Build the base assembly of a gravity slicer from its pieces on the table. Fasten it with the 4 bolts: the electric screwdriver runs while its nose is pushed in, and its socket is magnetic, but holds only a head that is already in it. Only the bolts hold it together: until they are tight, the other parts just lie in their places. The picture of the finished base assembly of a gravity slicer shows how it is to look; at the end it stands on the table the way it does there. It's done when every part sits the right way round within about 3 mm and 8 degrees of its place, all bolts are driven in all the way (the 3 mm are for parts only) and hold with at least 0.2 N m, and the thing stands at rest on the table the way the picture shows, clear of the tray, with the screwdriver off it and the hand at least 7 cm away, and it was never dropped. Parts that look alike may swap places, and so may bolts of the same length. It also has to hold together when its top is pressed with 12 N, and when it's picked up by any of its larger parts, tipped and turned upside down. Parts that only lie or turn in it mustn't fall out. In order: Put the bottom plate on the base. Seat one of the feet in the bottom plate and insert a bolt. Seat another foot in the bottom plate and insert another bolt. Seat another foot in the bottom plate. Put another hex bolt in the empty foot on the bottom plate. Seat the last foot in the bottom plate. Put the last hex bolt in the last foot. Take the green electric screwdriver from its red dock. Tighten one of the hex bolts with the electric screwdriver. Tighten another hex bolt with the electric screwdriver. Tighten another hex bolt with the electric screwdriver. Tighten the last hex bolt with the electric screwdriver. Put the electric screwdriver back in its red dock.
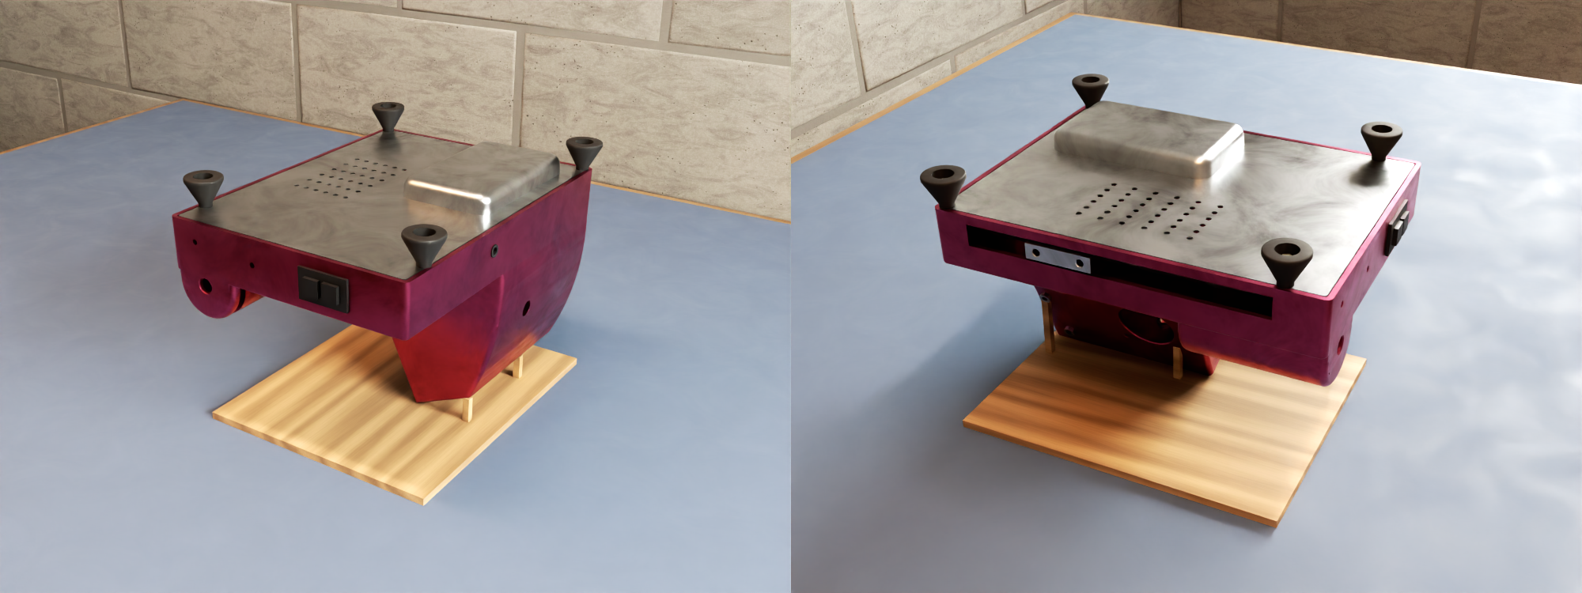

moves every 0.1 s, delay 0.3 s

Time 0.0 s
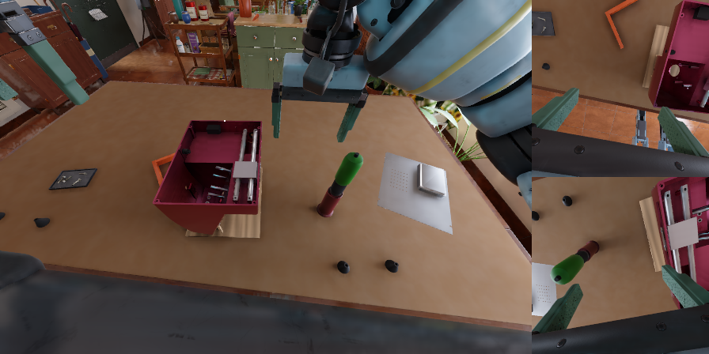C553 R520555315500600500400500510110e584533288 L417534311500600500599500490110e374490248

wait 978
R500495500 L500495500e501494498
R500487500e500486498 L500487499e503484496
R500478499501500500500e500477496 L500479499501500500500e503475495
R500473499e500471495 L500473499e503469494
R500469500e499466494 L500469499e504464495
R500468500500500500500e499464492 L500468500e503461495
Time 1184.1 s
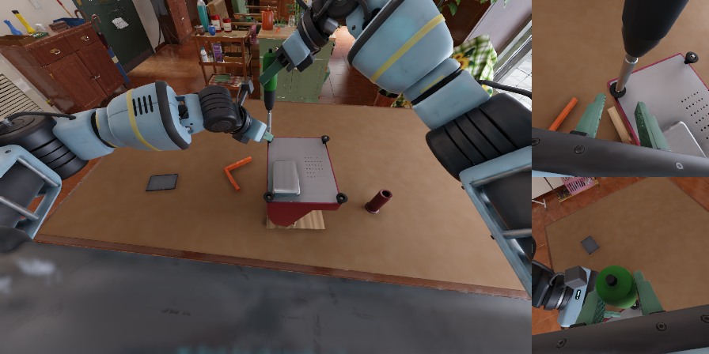C553 R498551368433570525536501593037e576541296 L498591361542572555579500439042e403552303

L503504502
R500500500
hold
hold
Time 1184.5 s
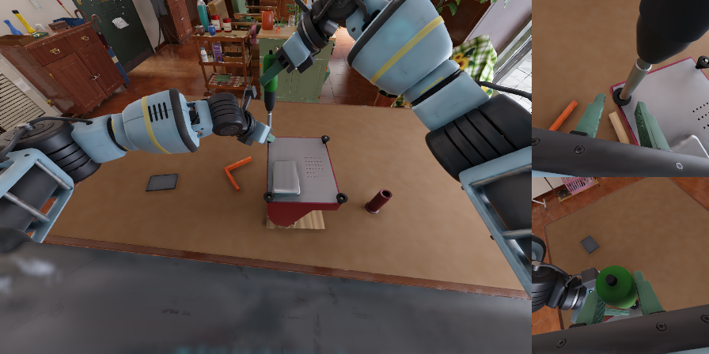C553 R498552368433570525535501593037e576541296 L500596364541572556581499441042e406555303

hold
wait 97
R501500500 L501502501
R501501500 L503504503
R501503501 L505506504
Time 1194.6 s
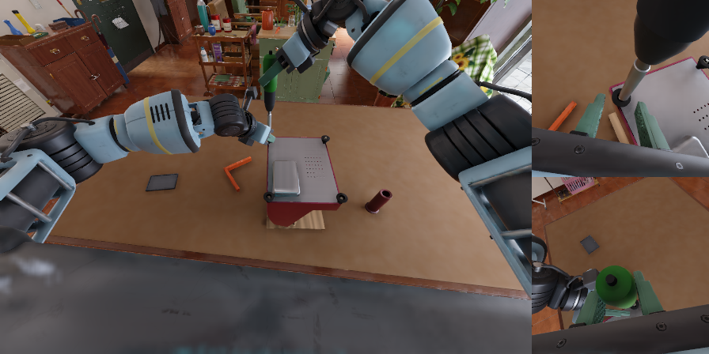C553 R498552368433570524535501594037e576542296 L500596364541572556581499441042e407555303

R502505501 L506507505
R502506501 L505507505
R502505501 L503505504
R501503501 L502503503
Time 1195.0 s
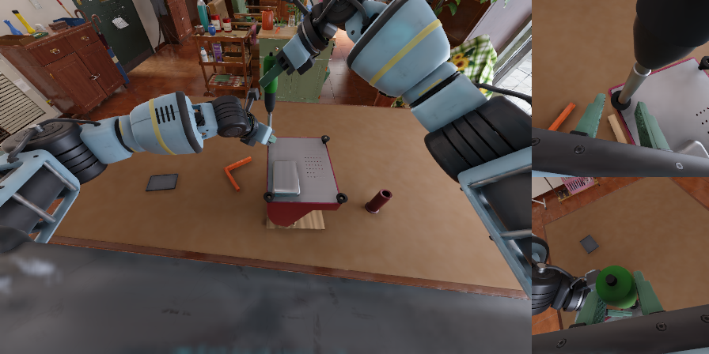C553 R499553368433570524535501594037e576542296 L502598366541572556581499441042e408556304

R501502500 L501502501
hold
hold
L500500500501500500497
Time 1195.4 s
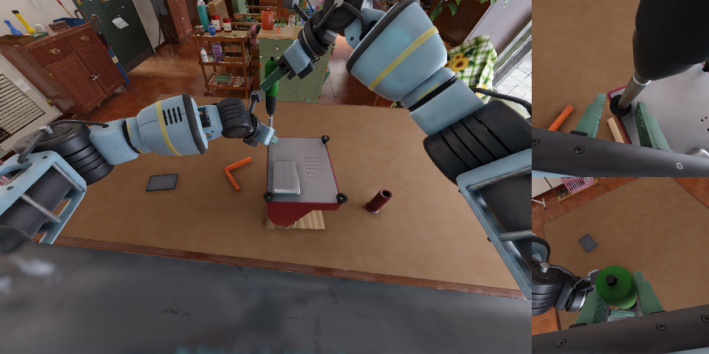C553 R499555369433570525535501594037e577543296 L503600368541572556581499441042e410557304

hold
L500500500500500500497
L500499500500500500497
L500499500500500500497
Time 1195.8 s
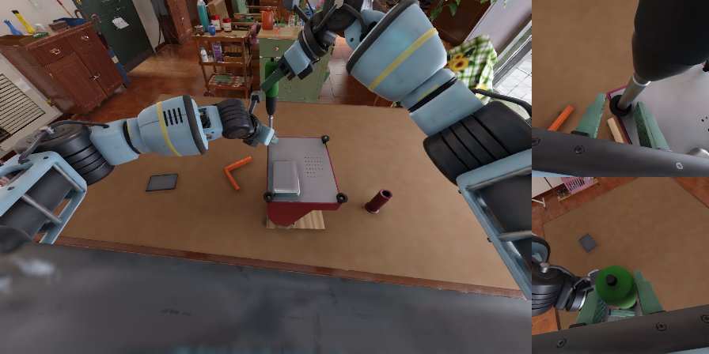C553 R499556369433570524535501594037e577544296 L503600368541572556581500441039e410558304

L500500499500500500497
L500500500500500500497
L500500500500500500497
L501500500500500500497
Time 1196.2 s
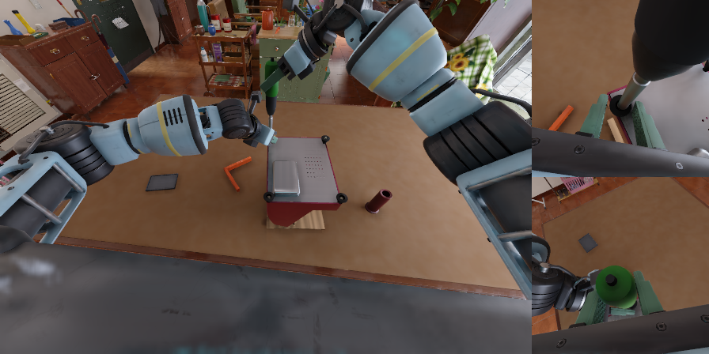C553 R499556369433570524535501594037e577544296 L503600368541572556581500441035e410558304

L501500499500500500497
L500500500500500500497
hold
L499500500500500500497
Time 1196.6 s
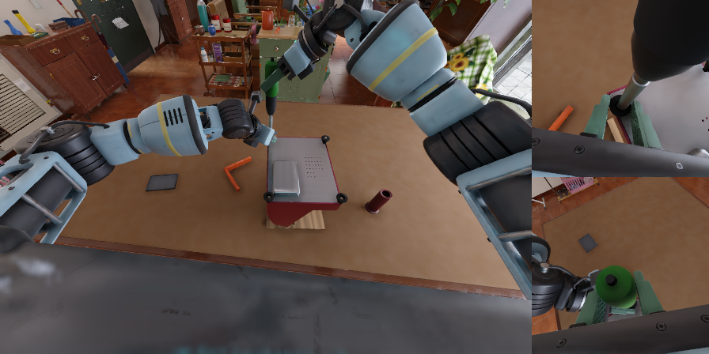C553 R499556369433570524535501594037e577544296 L503600368541572556581500441029e411558304

hold
hold
hold
hold
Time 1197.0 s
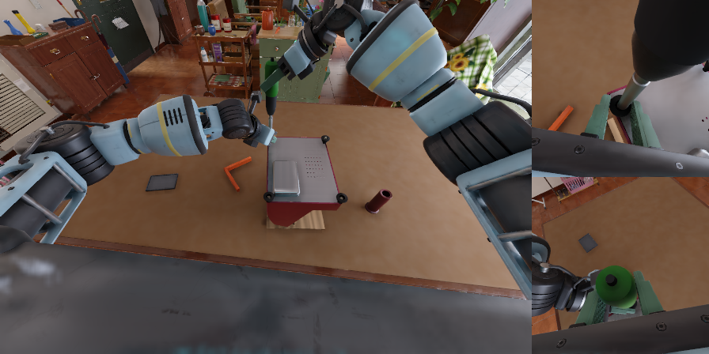C553 R499556369433570524535501594037e577544296 L503600368541572556581500441028e411558304

hold
hold
hold
hold
hold
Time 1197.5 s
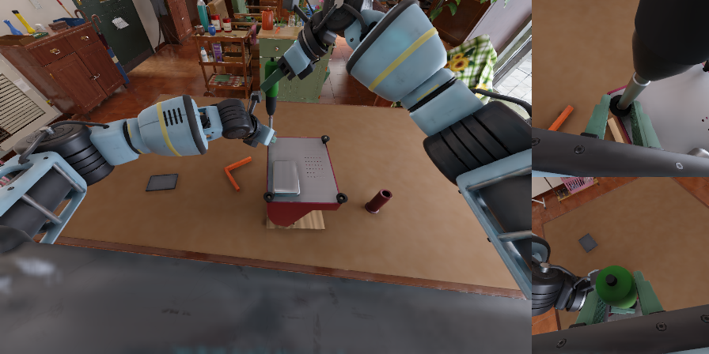C553 R499556369433570524535501594037e577544296 L503600368541572556581500441028e410558304

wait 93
R500499500
R500499501
hold
R499498501
hold
hold
